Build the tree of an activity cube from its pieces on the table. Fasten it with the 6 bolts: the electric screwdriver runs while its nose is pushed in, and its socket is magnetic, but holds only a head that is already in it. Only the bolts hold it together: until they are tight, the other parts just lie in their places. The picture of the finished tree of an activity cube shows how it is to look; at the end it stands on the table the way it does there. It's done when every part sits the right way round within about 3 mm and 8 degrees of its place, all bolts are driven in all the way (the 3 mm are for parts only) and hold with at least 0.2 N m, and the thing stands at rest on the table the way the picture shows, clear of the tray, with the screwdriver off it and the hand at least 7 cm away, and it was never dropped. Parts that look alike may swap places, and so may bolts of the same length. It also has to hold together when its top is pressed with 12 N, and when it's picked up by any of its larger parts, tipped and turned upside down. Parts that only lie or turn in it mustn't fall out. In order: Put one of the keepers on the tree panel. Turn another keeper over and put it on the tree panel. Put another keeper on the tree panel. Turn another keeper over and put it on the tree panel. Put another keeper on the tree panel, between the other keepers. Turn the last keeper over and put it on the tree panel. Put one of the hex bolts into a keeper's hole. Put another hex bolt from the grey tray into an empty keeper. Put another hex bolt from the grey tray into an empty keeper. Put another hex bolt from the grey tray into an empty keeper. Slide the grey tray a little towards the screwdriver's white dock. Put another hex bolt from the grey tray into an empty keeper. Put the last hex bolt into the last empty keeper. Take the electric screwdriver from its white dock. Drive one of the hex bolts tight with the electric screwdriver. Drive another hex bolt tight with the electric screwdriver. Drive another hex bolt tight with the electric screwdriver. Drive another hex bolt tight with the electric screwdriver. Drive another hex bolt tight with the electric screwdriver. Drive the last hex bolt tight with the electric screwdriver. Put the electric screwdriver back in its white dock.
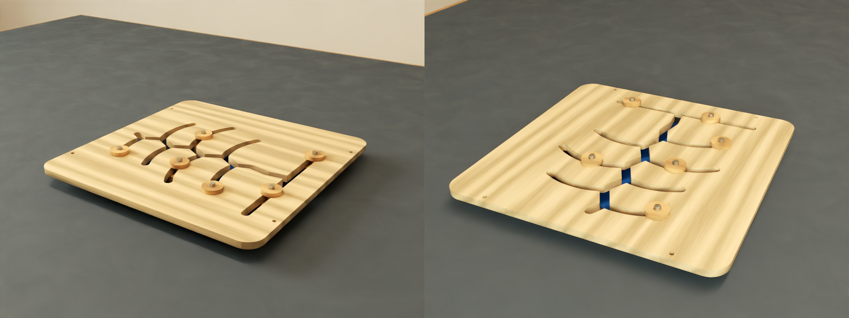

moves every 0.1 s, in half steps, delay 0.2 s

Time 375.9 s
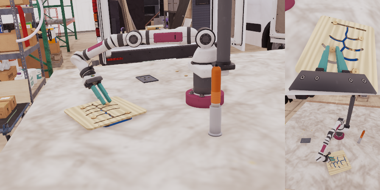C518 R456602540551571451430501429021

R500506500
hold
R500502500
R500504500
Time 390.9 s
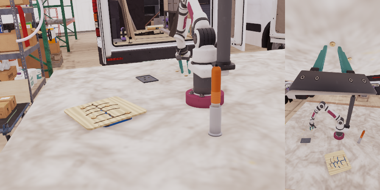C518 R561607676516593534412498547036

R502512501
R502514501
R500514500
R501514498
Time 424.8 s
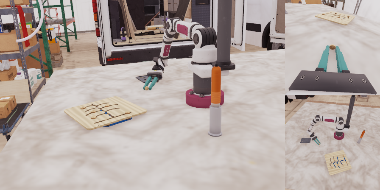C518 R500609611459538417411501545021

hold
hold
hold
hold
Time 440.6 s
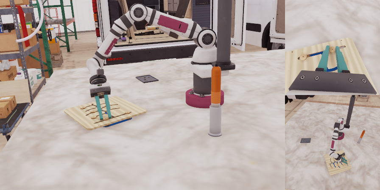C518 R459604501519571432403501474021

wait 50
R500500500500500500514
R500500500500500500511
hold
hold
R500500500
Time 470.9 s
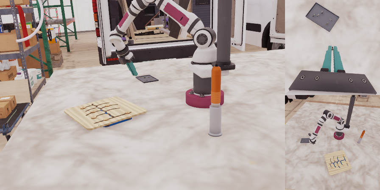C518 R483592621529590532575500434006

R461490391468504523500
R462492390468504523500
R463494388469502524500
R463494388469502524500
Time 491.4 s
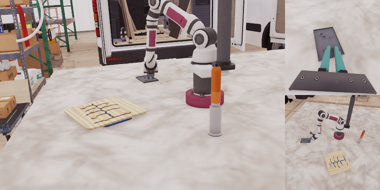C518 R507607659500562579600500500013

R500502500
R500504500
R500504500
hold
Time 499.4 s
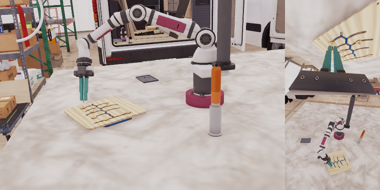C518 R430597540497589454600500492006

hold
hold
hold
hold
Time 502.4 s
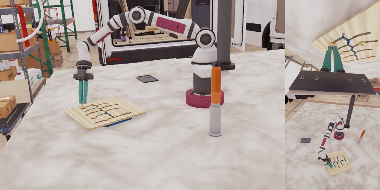C518 R430600539496588454600500492006

R500506500
R500506500
R500506500
R498504499
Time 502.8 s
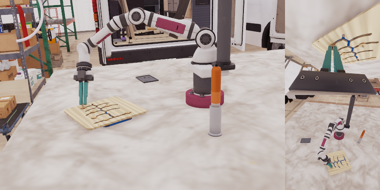C518 R430601539496588454600500492006

R500500500
hold
hold
hold
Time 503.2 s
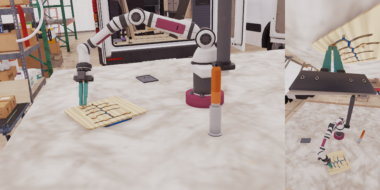C518 R430602539496588453600500492006

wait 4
R500504500
R500506500
R500504500
R498504499
R500504497
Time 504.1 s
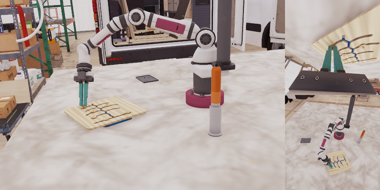C518 R430602539496588454600500492006

hold
R500502500
R500504500
hold
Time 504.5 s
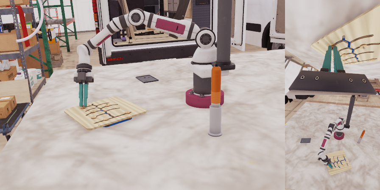C518 R430603539496588454600500492006

hold
hold
hold
hold
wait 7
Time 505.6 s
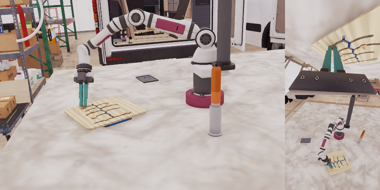C518 R430603539496588454600500492006

hold
hold
hold
hold
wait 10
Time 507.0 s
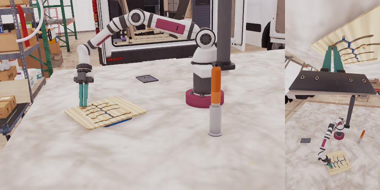C518 R430603539496588454600500492006

hold
hold
hold
hold
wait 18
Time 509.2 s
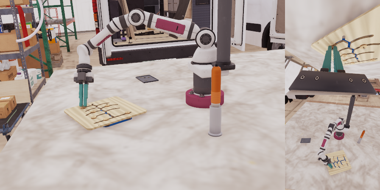C518 R430603539496588454600500492006

hold
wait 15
R500502500500500500507
hold
hold
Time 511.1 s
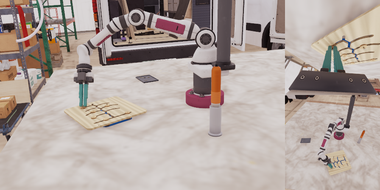C518 R430603539496588453600500492006

R500496500
R502488501501502498500
R507480514504504498500
R515476529508504499500
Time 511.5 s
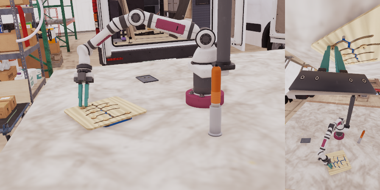C518 R430603539496589454600500492013

R525476545514506499500
R535478561518508497506
R542480577522510495500
R547482590526512493500
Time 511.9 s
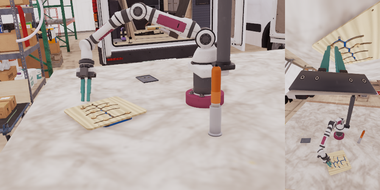C518 R434598547495592461599501487013

R551484595528514492500
R554488598531514492500
R555492596531514492500
R557494597529514490500
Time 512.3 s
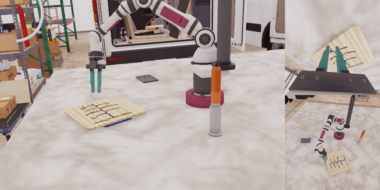C518 R444594566495598479597500478019

R557496600529514488500
R557500603529514488500
R553502602529514488500
R550504599530514486500
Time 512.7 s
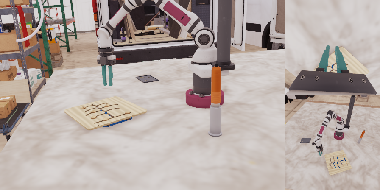C518 R456593587500600500595500468019

R551506598530514486500
R555504599530514486500
R555504599530514486500
R557506597529514485500
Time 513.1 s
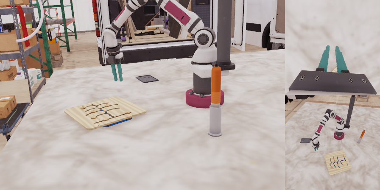C518 R467594608509598519591499458019

R555506596529514485500
R554506598527514484500
R555508599527516484500
R557512600527514484500
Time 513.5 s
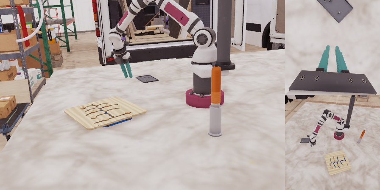C518 R479595629522591536586499448019

R554514598525514482500
R551516595525514482500
R547518590525512482500
R544518581523510482500
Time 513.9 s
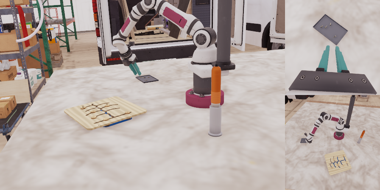C518 R491598650538580547579499439019

R537518571519510487500
R532518561515508489500
R524518546513506490500
R517520535511504493500
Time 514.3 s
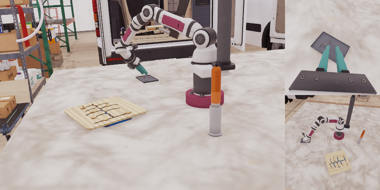C518 R500602666550568553573499432019

R512518523507502495500
R505514512
R502510504
hold
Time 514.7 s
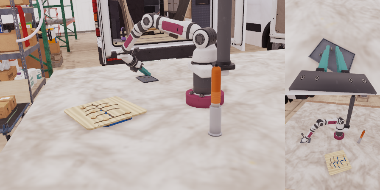C518 R503605673555562555571499430019

hold
hold
R499500502501500498500
hold
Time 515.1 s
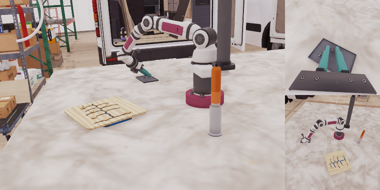C518 R503606673555562556571500430019

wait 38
R500500500500500500494
hold
hold
hold
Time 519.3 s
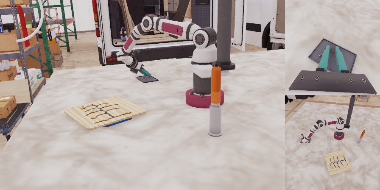C518 R503606673555562556571500430019

hold
R501504498
hold
R500504500
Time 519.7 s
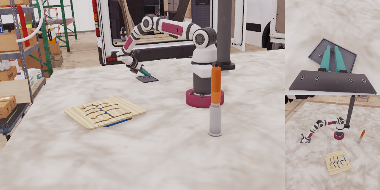C518 R503607673555562556571500430013

hold
R500504500
R500504500
R500504500
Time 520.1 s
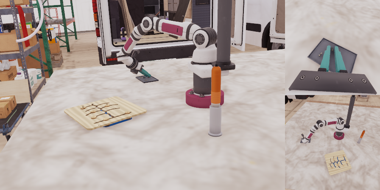C518 R503607673555562556571500430013

hold
R500504500
hold
R500502500
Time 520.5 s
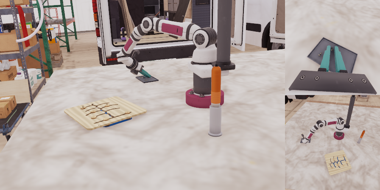C518 R503608673555562556571499430013

R500504500
hold
R500500500
hold
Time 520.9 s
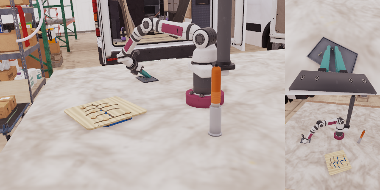C518 R503609673555562556571499430013

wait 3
R500500500500500500496
hold
R500500500500500500497
hold
R500500500500500500497
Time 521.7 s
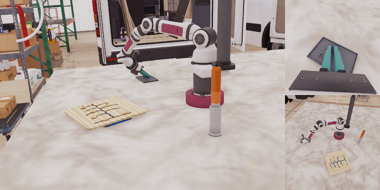C518 R503609673555562556571499430006

hold
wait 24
R500494497
R500486494499502502500
R497478485497508503500
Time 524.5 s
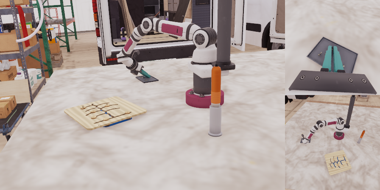C518 R503609673555562556571499430006

R496472471495514506500
R492470451491520508500
R488470430487526512500
R487472413484534516500
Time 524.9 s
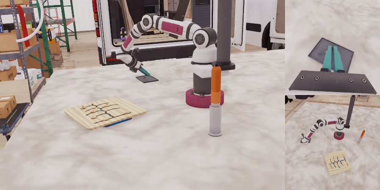C518 R503603668557565550566500425006

R489474402483540520500
R487476395482542521500
R482476391483544523500
R483480389485544524500
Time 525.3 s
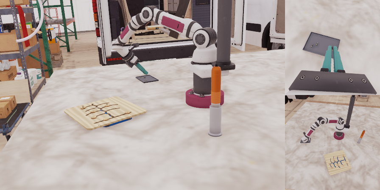C518 R500597649557577529546499411006

R488484390487542525500
R488484390488542527500
R486484389490544528500
R483486389492544528500
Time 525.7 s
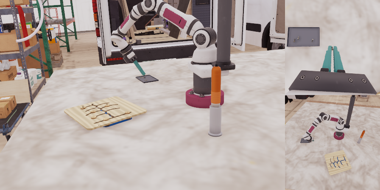C518 R496593626546588505518497402006

R483488389494542526500
R484490392495540527500
R483492396498540527500
R483494396498540527500
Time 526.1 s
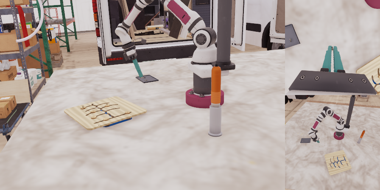C518 R493590602527596491489494401006

R484496398501538527500
R484496398502538525500
R484494398505538525500
R485496403506536524500
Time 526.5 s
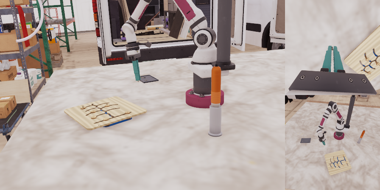C518 R489589580504599489463491408006

R485498412506532521500
R488500422503526518500
R491502433503522515500
R494502445504518511500
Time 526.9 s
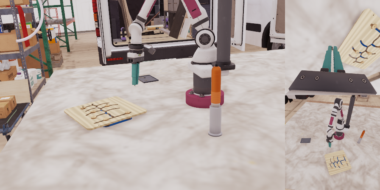C518 R486589560486599497442489419006

R493502452505516510500
R493502455502514510500
R493504455504514508500
R496504455505514507500
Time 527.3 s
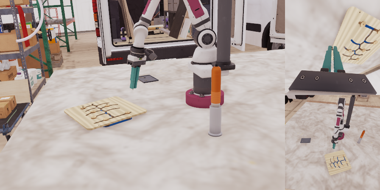C518 R484589549478597505433488427006

R497506453505514510500
R495508446507518511500
R492510435509522511500
R488514430511522512500
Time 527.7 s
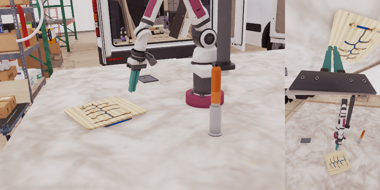C518 R483590540472595512426487434006

R490516428511524512500
R490518434511522509500
R492520444509518508500
R494522458506514505500
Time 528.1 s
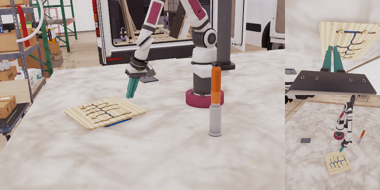C518 R481593525467591527417486447006

R495524469505510504500
R498520480503506503500
R501516490
R500510497
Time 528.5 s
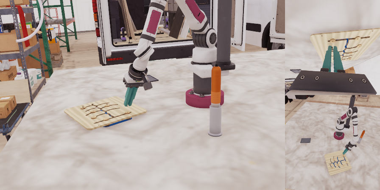C518 R479598516467588535412485454006

hold
hold
hold
hold
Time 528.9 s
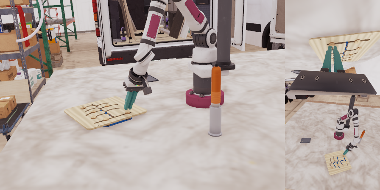C518 R479599515467588535412485455006

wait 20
R498504499
R498506499
R500508500
R500508500
R501508498
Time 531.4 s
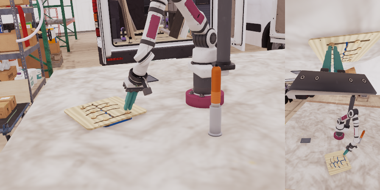C518 R479600515467588535412485455006

R501508498
R500508500
R500508500
R498506499
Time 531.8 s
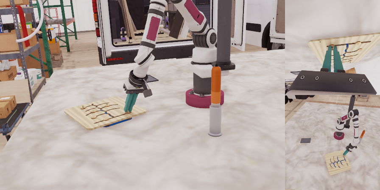C518 R479602515467588535412485455006

R498506499
R500508500
R500510500
R500500500
